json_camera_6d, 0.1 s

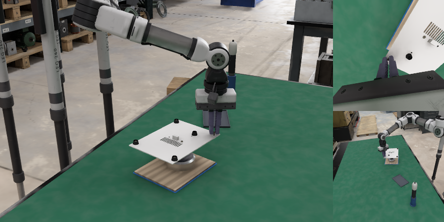R 140 54 1248, 1 92 40, -100 2 -2, 6. Base. Camera 670, -1 -92 -40
{"arm": {"position": [0.140, 0.054, 1.248], "rotation": [0.027, 0.401, -0.916, -1.000, 0.019, -0.021], "gripper": 0.006}, "base": [0.000, 0.000, 0.000]}

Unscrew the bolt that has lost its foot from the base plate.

{"arm": {"position": [0.141, 0.055, 1.247], "rotation": [0.515, 0.340, -0.787, -0.857, 0.214, -0.469], "gripper": 0.000}, "base": [0.000, 0.000, 0.000]}
